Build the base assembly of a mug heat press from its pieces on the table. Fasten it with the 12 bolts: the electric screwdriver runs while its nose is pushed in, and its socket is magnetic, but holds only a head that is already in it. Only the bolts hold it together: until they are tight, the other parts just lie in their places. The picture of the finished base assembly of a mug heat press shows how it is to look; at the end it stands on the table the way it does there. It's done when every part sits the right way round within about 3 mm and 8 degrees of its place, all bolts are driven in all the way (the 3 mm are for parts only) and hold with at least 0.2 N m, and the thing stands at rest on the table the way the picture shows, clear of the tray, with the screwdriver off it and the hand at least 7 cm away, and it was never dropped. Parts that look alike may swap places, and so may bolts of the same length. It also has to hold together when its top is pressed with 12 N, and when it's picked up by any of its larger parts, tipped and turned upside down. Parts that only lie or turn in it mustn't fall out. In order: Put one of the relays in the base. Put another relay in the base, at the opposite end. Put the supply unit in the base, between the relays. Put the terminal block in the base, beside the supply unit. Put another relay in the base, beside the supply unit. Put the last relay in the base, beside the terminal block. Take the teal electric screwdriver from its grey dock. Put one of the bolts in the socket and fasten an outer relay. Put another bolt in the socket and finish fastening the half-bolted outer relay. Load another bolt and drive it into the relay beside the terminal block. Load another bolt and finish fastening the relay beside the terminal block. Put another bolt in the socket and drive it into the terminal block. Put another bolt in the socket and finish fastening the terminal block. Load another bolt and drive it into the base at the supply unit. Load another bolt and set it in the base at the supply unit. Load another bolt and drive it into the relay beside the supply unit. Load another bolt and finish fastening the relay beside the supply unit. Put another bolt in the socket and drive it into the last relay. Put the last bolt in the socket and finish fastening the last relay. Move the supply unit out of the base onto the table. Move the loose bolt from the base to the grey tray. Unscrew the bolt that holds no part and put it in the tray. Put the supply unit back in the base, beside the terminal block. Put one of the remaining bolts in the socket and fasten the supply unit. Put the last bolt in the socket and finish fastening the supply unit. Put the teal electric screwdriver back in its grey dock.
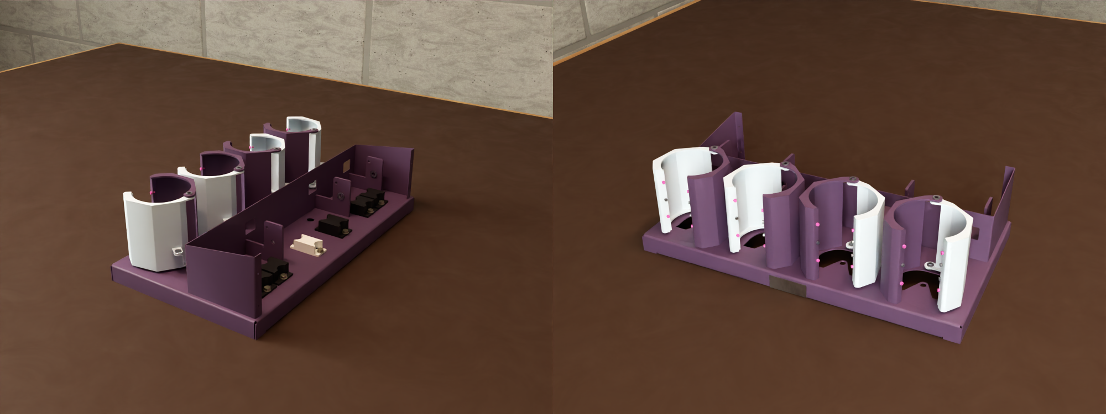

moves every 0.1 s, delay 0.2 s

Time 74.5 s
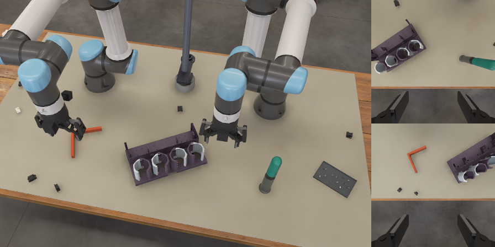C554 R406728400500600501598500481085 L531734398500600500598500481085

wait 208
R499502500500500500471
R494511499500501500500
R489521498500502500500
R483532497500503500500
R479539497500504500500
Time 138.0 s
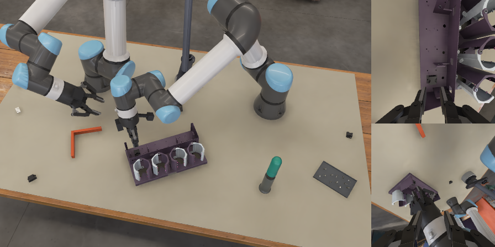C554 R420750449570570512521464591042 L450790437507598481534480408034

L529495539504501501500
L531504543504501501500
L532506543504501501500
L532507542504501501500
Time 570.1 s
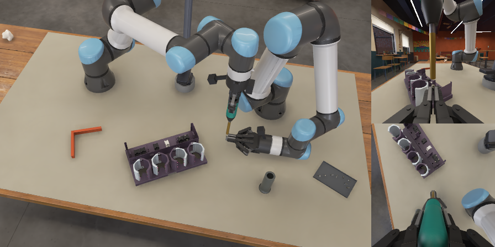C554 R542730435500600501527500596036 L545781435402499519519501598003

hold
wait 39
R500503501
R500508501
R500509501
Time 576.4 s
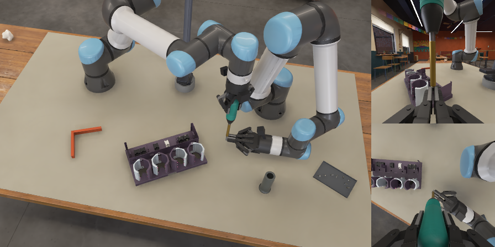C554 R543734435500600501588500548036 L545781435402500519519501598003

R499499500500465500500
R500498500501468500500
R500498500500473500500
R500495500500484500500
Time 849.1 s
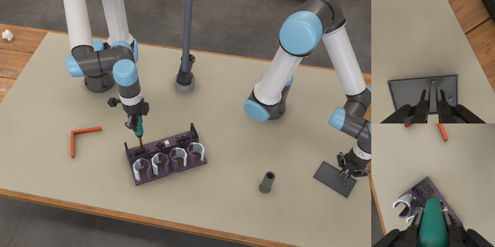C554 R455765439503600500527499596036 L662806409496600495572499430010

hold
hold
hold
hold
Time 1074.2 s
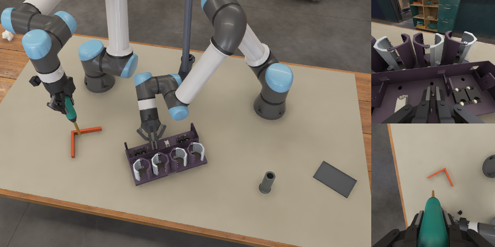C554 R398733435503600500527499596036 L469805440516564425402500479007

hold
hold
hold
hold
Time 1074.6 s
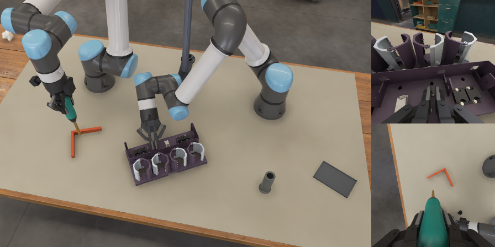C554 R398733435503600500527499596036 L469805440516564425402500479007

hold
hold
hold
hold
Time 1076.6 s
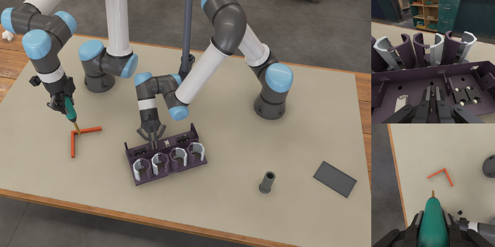C554 R398733435503600500527499596036 L469805440516564425402500479007

hold
hold
hold
hold
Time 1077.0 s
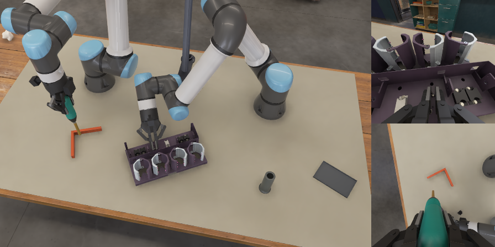C554 R398733435503600500527499596036 L469805439516564425402500479007

hold
hold
hold
hold
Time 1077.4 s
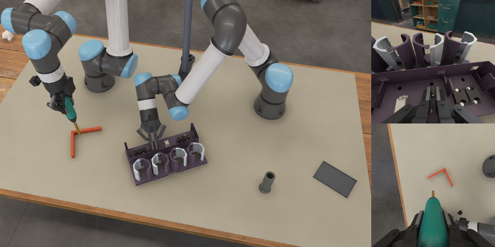C554 R398733435503600500527499596036 L469805439516564425402500479007

hold
hold
hold
hold
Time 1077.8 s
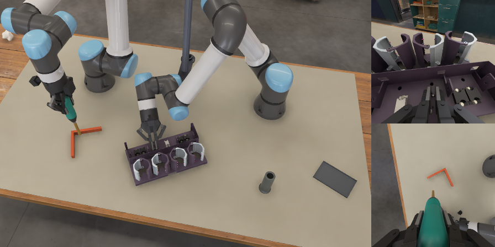C554 R398733435503600500527499596036 L469805439516564425402500479007

hold
hold
hold
hold
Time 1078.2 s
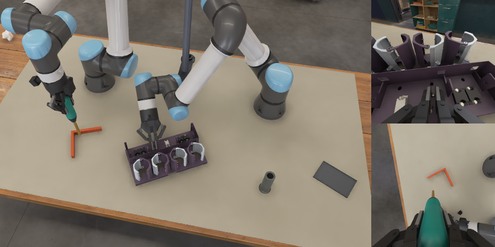C554 R398733435503600500527499596036 L469805439516564425402500479007

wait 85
L500500500500500500503
L500500500500500500503
L500500500500500500496
hold
hold
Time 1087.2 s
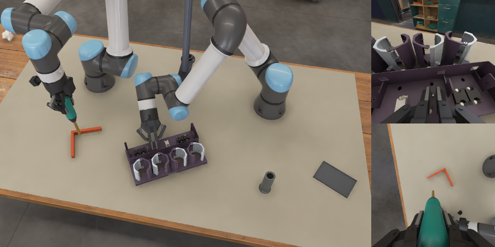C554 R398733435503600500527499596036 L469805439516564425402500479010

hold
hold
hold
hold
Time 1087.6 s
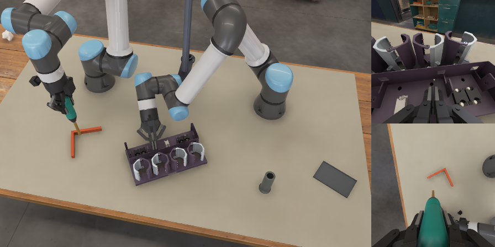C554 R398733435503600500527499596036 L469805439516564425402500479003

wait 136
L500497500
L500491500
L500485500
L500481501
L499477502
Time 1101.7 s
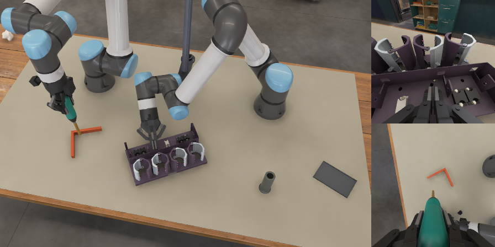C554 R398733435503600500527499596036 L469803439516564425402500479003

L499471504
L500469506500498503507
L501470507499494510500
L504477508498488519500
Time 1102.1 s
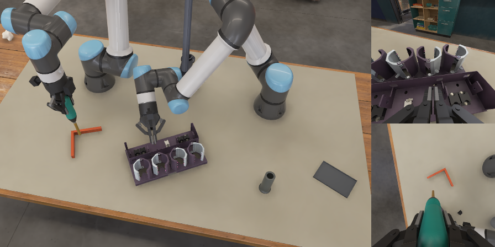C554 R398733435503600500527499596036 L468793440516564425402500479003

L507486508497482529500
L510493508498477535500
L511497508499475538500
R505499500 L510497508500475538500
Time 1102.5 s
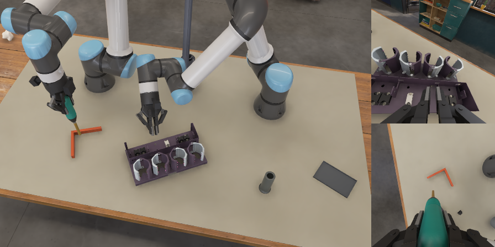C554 R398733435503600500527499596036 L470783444510566426411472463010

R515501499 L510497508501475537500
R528502499 L510497507502474537500
R539504498 L510497507504474537500
R546505498 L510497507505475537500
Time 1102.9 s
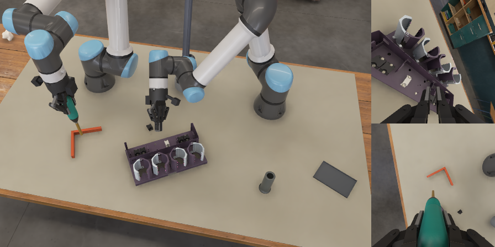C554 R401733435503600500527499596036 L475781447499569427459433438010

R549506498 L510497507506474536500
R550505497 L510497507508474536500
R551505498 L510497508509474536500
R551505498 L511498508510474535500
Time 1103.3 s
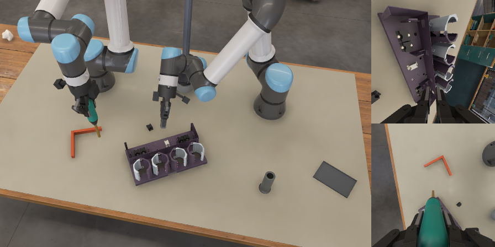C554 R420736434502600500527499596036 L479780451487570430525434429010

R551505498 L511497507512474535500
R552506498 L510502507512477531500
R550506498 L507513506509482524500
R547507498 L504519503506488516500
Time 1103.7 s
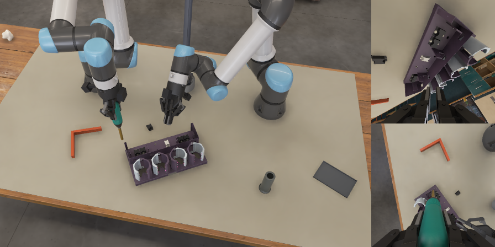C554 R442738433501600500527499596036 L484779454475571434578474443010

R542511498 L502519501503494507500
R532516498 L501513500
R518523499 L501507501
R508528499 L500502500
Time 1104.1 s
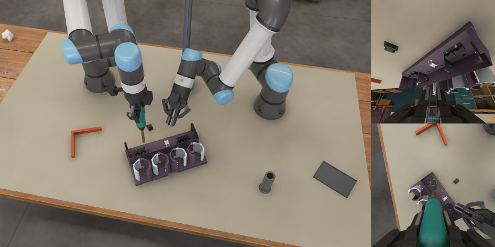C554 R463742432501600500527499596036 L486785456470570436591501458010

R502529499
R500525500 L500500500
R499517500
R500510500
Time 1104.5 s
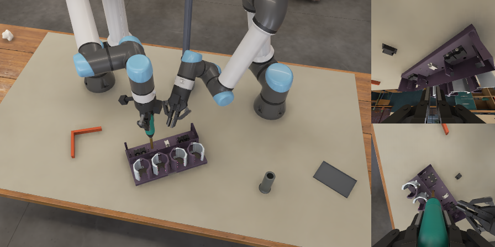C554 R468754432502600501527499596036 L486787456470570436591500458010

hold
hold
hold
hold
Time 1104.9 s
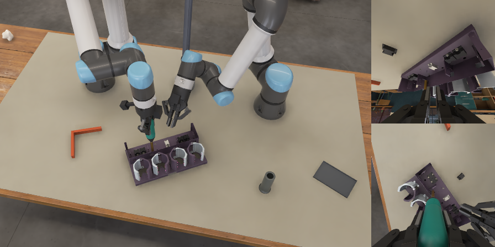C554 R468760432502600500527499596036 L486787456470570436591500458010

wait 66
R499500500
R498503499
R498504499
R499505499
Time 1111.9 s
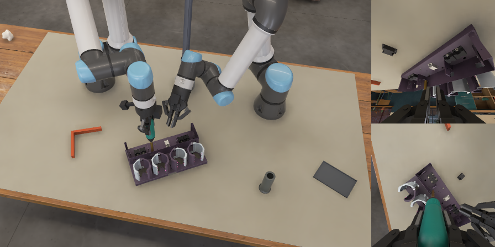C554 R468760432502600500527499596036 L486787456470570436591500458010

R500505500
R500505500
R500504500
R500504500
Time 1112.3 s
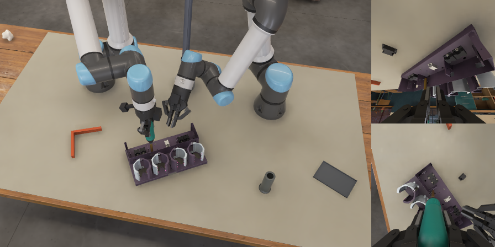C554 R467763431502600500527499596036 L486787456470570436591500458010

R500503500
R500502500
R500502500
hold
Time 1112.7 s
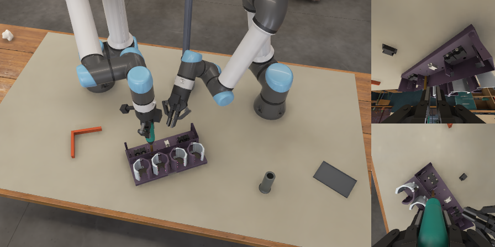C554 R467765431502600500527499596036 L486787456470570436591500458010

R500500500
hold
R499500500
hold
R500500500
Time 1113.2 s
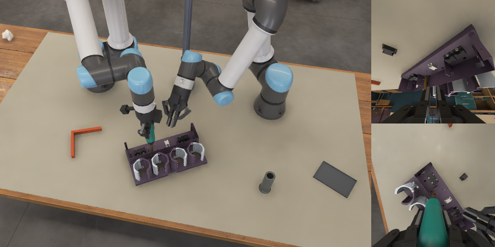C554 R467766431502600500527499596036 L486787456470570436591500458010

R500499500
hold
hold
hold
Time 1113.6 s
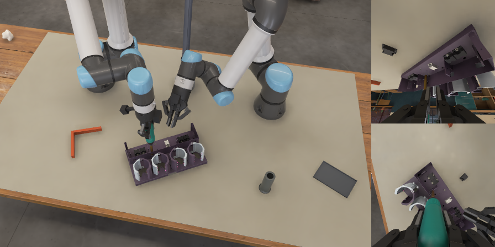C554 R467766431502600500527499596036 L486787456470570436591500458010

hold
hold
hold
hold
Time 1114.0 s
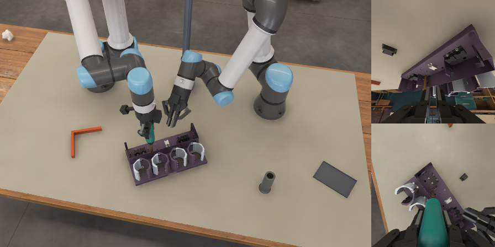C554 R467766431502600500527499596036 L486787456470570436591500458010

hold
hold
hold
hold
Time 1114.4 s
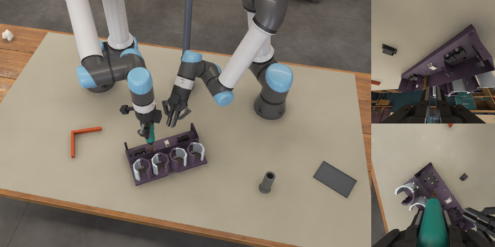C554 R467766431502600500527499596036 L486787456470570436591500458010

hold
hold
hold
hold
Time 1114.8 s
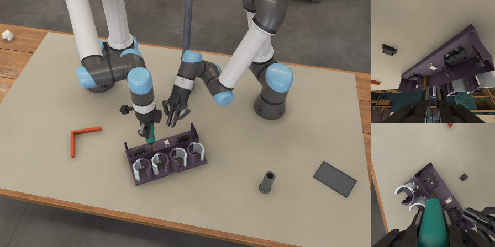C554 R467766431502600500527499596036 L486787456470570436591500458010

hold
hold
hold
hold
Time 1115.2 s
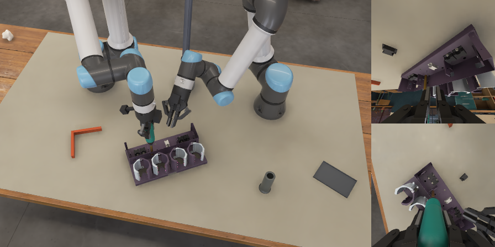C554 R467766431502600500527499596036 L486787456470570436591500458010

hold
hold
hold
hold
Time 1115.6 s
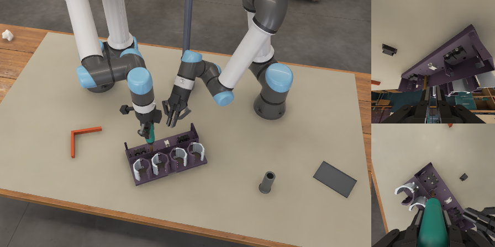C554 R467766431502600500527499596036 L486787456470570436591500458010

hold
hold
hold
hold
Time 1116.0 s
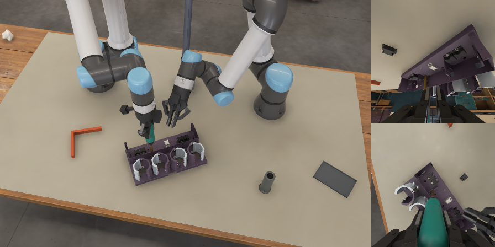C554 R467766431502600500527499596036 L486787456470570436591500458010

hold
hold
hold
hold
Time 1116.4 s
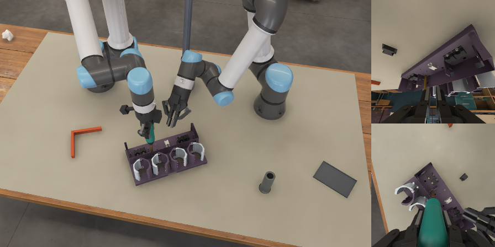C554 R467766431502600500527499596036 L486787456470570436591500458010

hold
hold
hold
hold
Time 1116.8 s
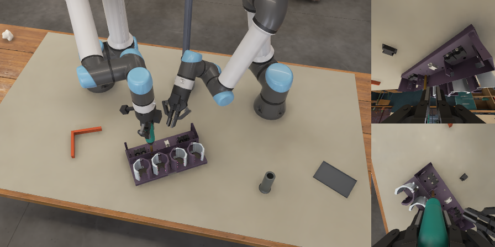C554 R467766431502600500527499596036 L486787456470570436591500458010

hold
hold
hold
hold
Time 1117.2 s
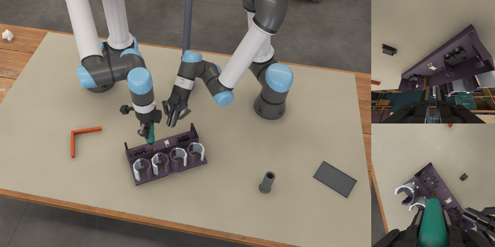C554 R467766431502600500527499596036 L486787456470570436591500458010

hold
hold
hold
hold
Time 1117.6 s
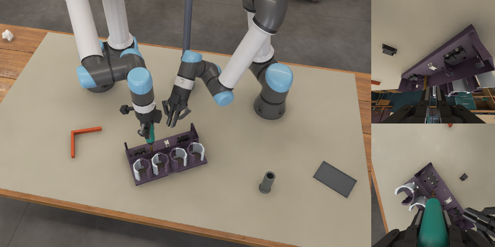C554 R467766431502600500527499596036 L486787456470570436591500458010

hold
hold
hold
hold
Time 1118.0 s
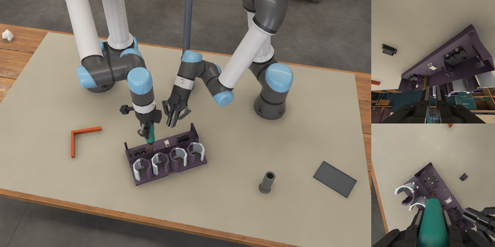C554 R467766431502600500527499596036 L486787456470570436591500458010

hold
hold
hold
hold
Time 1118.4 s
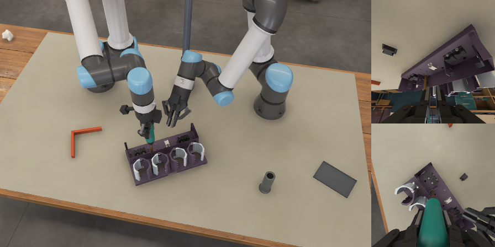C554 R467766431502600500527499596036 L486787456470570436591500458010

hold
hold
hold
hold
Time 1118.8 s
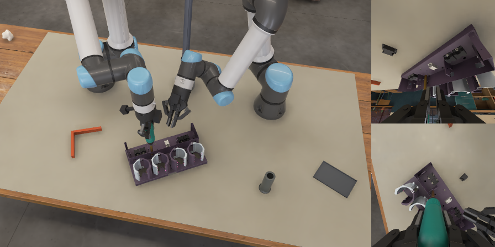C554 R467766431502600500527499596036 L486787456470570436591500458010

hold
hold
hold
hold
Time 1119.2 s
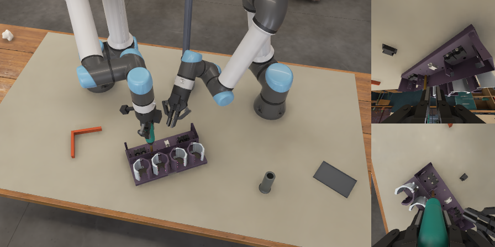C554 R467766431502600500527499596036 L486787456470570436591500458010

hold
hold
hold
hold
